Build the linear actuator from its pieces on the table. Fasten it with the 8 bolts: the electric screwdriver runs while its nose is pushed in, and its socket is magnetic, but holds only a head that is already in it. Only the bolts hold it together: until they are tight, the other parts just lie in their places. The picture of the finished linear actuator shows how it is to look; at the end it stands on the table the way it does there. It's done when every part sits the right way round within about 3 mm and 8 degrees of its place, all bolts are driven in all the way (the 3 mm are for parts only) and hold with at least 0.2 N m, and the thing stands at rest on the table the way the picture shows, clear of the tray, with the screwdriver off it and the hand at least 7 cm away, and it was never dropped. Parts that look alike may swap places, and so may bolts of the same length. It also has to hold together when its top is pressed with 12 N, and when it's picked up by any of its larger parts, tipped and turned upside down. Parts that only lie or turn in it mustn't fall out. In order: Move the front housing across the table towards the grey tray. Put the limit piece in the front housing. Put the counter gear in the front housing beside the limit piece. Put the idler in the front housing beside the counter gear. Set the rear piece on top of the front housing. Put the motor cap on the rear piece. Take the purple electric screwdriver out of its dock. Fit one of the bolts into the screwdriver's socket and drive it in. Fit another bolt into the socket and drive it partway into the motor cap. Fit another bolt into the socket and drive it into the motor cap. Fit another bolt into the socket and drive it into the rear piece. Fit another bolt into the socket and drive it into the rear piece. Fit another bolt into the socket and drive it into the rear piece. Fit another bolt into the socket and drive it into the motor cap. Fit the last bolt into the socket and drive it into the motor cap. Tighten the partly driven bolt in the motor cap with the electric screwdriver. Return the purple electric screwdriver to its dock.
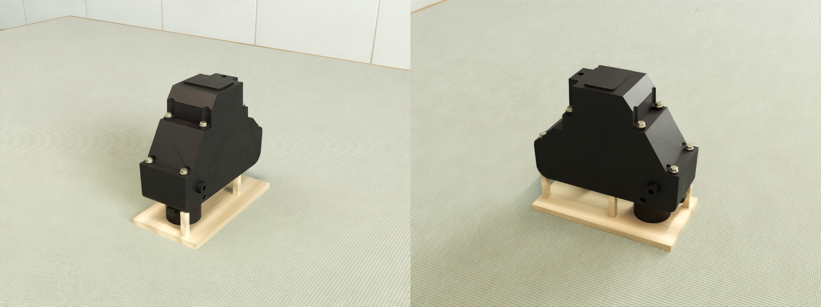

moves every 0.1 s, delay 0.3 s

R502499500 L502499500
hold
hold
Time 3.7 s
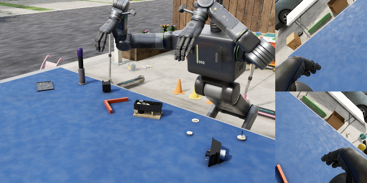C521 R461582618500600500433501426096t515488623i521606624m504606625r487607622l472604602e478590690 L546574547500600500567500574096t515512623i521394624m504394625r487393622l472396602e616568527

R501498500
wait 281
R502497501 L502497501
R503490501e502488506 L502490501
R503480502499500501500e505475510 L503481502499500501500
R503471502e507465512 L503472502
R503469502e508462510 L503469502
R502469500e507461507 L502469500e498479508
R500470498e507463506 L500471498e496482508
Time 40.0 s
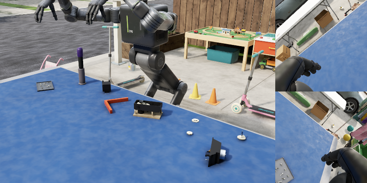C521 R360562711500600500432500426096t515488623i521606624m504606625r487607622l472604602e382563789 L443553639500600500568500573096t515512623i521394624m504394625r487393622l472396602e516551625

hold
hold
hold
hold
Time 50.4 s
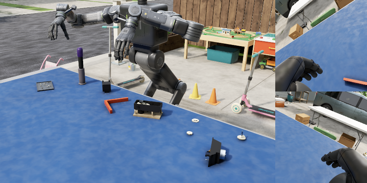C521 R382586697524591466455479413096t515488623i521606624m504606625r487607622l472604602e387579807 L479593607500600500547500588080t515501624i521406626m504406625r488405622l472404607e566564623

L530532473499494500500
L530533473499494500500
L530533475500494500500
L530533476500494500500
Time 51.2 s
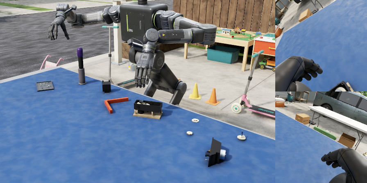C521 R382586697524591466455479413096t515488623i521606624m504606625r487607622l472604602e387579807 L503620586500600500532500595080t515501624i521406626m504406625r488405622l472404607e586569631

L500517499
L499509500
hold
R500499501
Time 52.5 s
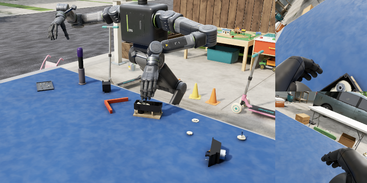C521 R382586697524591466455479413096t515488623i521606624m504606625r487607622l472604602e387579807 L507632582500600500528500596080t515501624i521406626m504406625r488405622l472404607e588571633

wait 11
Lt500498500m500501500r500501500l500499500
L500502500t500497501i500499500r500503500l500502501
L500507499t500491501i500503500m500502500
L499514499500501500500t500483501i500508501m500504500
L499521500t501477499i500512501m500506500
L500525501t500506499i500500499m500501500
L500525501499500500500
L500521500i500494499
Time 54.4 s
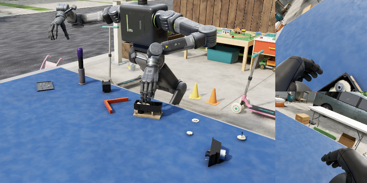C521 R382586697524591466455479413096t515488623i521606624m504606625r487607622l472604602e387579807 L507635582500600500529500596068t515492625i521409626m504408625r488408622l472406608e587572633

L500515501
L501508501
hold
hold
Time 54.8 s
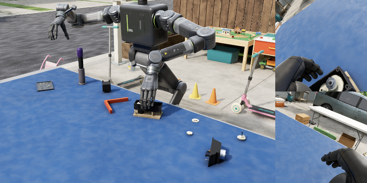C521 R382586697524591466455479413096t515488623i521606624m504606625r487607622l472604602e387579807 L507645582500600499529501596072t515496624i521409625m504409625r488408622l472406608e586575632

Lt500498500i500501500m500501500r500501500l501501500
Lt500494500i500505500m500505500r500505500l501505502
Li500505500l500503501
Lt500495500i500505500m500505500r500505500l500507501
L500499500t500495500i500505500m500505500r500505500
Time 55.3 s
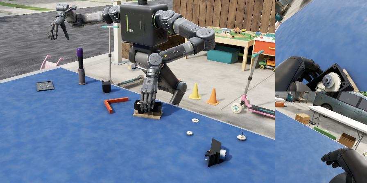C521 R382586697524591466455479413096t515488623i521606624m504606625r487607622l472604602e387579807 L507647582500600499529501596073t515497624i521409625m504409625r488408622l472407608e585576632

Lt500495500i500505500m500505500r500505500l500505500
Lt500495500i500505500m500505500r500505500l500505500
Lt500496500i500505500m500505500r500505500l500505500
Lt500496500i500505500m500505500r500505500l500505500
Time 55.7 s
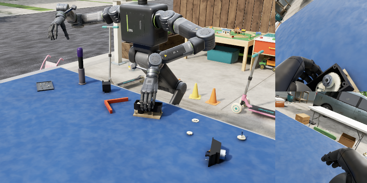C521 R382586697524591466455479413096t515488623i521606624m504606625r487607622l472604602e387579807 L507647582500600499529501596060t515490624i521415625m504415625r488415622l473415609e585576632

Lt500496500i500505500m500505500r500505500l500505500
Lt500496500i500505500m500501500r500505500l500505500
Lt500494500i500503500m500502500r500505500
Lt501482497i500508499m500504499r500502500
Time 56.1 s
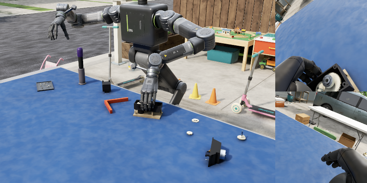C521 R382586697524591466455479413096t515488623i521606624m504606625r487607622l472604602e387579807 L507647582500600499529501596049t515485624i521421625m504422625r488421622l473421609e585576632

Lt502471493i500513497m500507498r500503499
Lt502470492i500514497m500507498r500504499
Lt502469492i499517497m500510498
Ll500502500
hold
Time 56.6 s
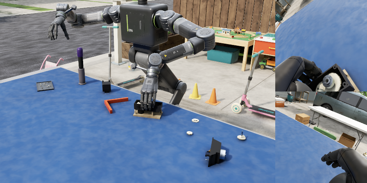C521 R382586697524591466455479413096t515488623i521606624m504606625r487607622l472604602e387579807 L507647582500600499529501596044t516483624i521424625m504424625r488424622l472424609e585576632

hold
Lt501469491l501502500
hold
hold
hold
Li500517496
hold
Lt500469491
hold
hold
hold
hold
hold
hold
hold
Lt499469492
hold
hold
hold
hold
Lt499469491l500501500
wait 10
Lt498469492
hold
L500498500
L501494500
L500488501i500516497
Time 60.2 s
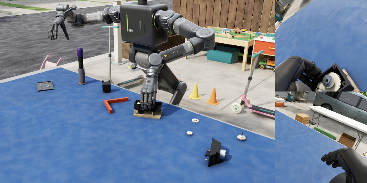C521 R382586697524591466455479413096t515488623i521606624m504606625r487607622l472604602e387579807 L507647582500600499529501596043t515483624i521424625m504424625r487424622l472425609e585576632

L497479501500501500500t500469491
L489474503500502500500m501509498
L474476508500503500500
L459483514500505500500
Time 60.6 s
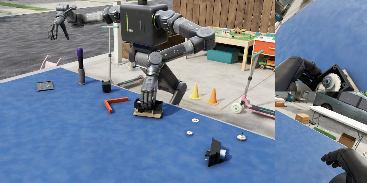C521 R382586696524591466455479413096t515488623i521606624m504606625r487607622l472604602e387579807 L507645582500600499529501596044t514483624i521425625m504424625r487424622l472424609e586575632

L450489517500507500500e467508485
L448490518500507500500
L447491520500507500500
L446492521500507500500
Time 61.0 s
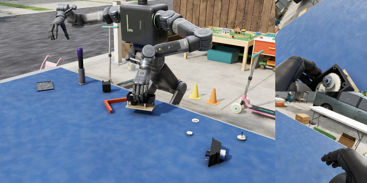C521 R382586697524591466455479413096t515488623i521606624m504606625r487607622l472604602e387579807 L495637585500600499534501594043t514483624i521425625m504424626r487424622l472424609e581576630

L447495520500507500500
L447496520500506500500e454507492
L448498520499506500500
L449498520499507500500t501469492
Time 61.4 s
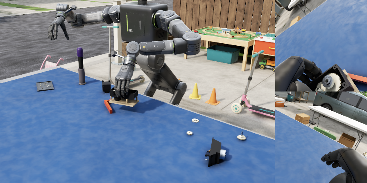C521 R382586697524591466455479413096t515488623i521606624m504606625r487607622l472604602e387579807 L474634593500600500543500590043t514483624i521425625m504424626r487424622l472424609e566580625

L450499520500507501500
L451500519500507501500e456504502
L451502519500507501500
L450503518500507500500
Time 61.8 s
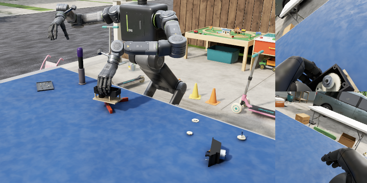C521 R382586697524591466455479413096t515488623i521606624m504606625r487607622l472604602e387579807 L453634601501600499551500586043t514483624i521425625m504424626r487424622l472424609e547583623

L450505518500506500500
L449506518499506500500e452502514
L450508517499506501500
L454509516499506501500
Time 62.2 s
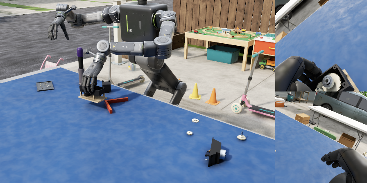C521 R382586697524591466455479413096t515488623i521606624m504606625r487607622l472604602e387579807 L433636608501600500559500581043t514483624i521425625m504424626r487424622l472424609e529585624

L463513513500505501500
L475515510500504501500
L488517504
L498516501
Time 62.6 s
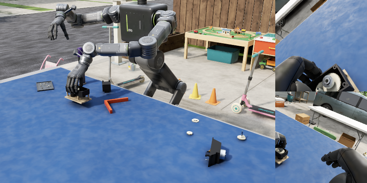C521 R381587697524591466455479413096t515488623i521606624m504606625r487607622l472604602e387579807 L413640615501600499566500576043t514483624i521425625m504424626r487424622l472424609e511586631

L502511500t501469491
L502505500
L501501501
hold
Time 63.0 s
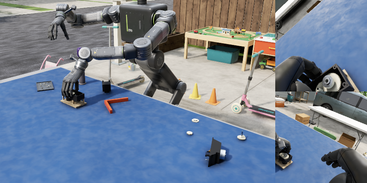C521 R382586697524591466455479413096t515488623i521606624m504606625r487607622l472604602e387579807 L408647617500600499567500574043t514483624i521425625m504424626r487424622l472424609e504589636

Lr501504499
L501500500t502469492
hold
Lt501478495i500511498m500506498r500503500
Lt500493499i500503499m500502499r500501500l500501500
Lt500501500i500499500m500499500r500499500l500499500
Lt500501500i500499500m500499500r500498500l500498500
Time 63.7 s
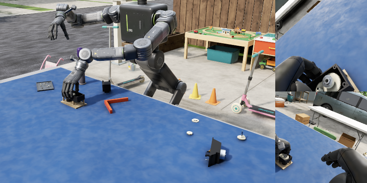C521 R382586697524591466455479413096t515488623i521606624m504606625r487607622l472604602e387579807 L408647617500600499567501574044t515483624i521424625m504424625r488424622l472424609e504590636

Lt500501500i500498500m500498500r500498500l500497500
Lt500502500i500498500m500497500r500497500l500497500
Lt500506500i500494500m500494500r500494500l500493500
Lt500510500i500489500m500490500r500489500l500489500
Lt500510500i500489500m500489500r500489500l501491500
Lm500493500r500493500
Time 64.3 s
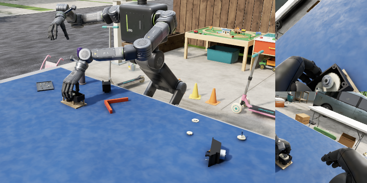C521 R382586697525591466455479413096t515488623i521606624m504606625r487607622l472604602e387579807 L408648617500600499567501574050t515486624i521421625m504421625r488421622l472421609e504590636

Li500498500l500497499
hold
hold
hold
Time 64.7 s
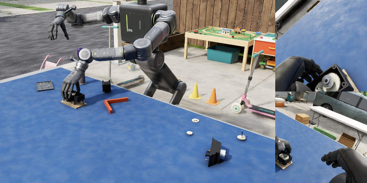C521 R382586697524591466455479413096t515488623i521606624m504606625r487607622l472604602e387579807 L408648617500600499567501574073t515497624i521410625m504410625r488409622l473409609e504590636

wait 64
L501498500i500499500m500499500r500499500l500499500
L501494500
L501488500
L503479500e501488494
L508474500500502500500
L524477496500505500500
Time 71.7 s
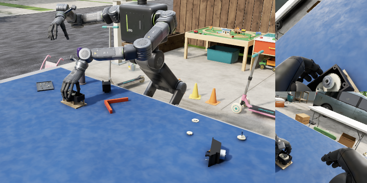C521 R382586697524591466455479413096t515488623i521606624m504606625r487607622l472604602e387579807 L408647617500600499567501574074t514497624i521409625m504409625r487409622l473408608e504590636

L541487493500507500500
L552493491500509500500
L555496492501510500500
L555497492501510499500e557494485
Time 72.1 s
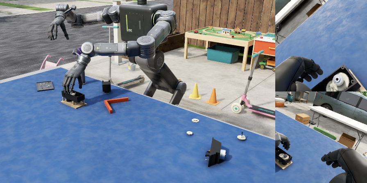C521 R381587697525591466455479413096t515488623i521606624m504606625r487607622l472604602e387579807 L413638616500600499570501571074t515497624i521409625m504409625r487408622l473408608e508586632

L555499492501510499500
L555498491500510499500
L556499491500511500500
L555498492501510500500
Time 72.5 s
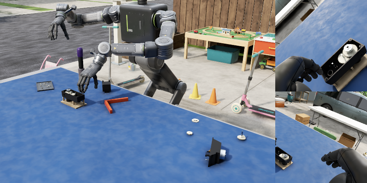C521 R382586697525591466455479413096t515488623i521606624m504606625r487607622l472604602e387579807 L434637612500600499579501561074t515497624i521409625m504409625r487408622l473408608e531585624

L555498492501510500500
L555498491501510500500e553484508
L555499490500510500500
L554499490500510500500
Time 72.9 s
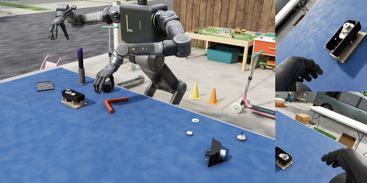C521 R382586697524591466455479413096t515488623i521606624m504606625r487607622l472604602e387579807 L456637609500600499587501550074t515497624i521409625m504409625r487408622l473408608e554582623

L554499491500510499500
L555498492501510499500
L555498492501510500500
L555499492501510500500
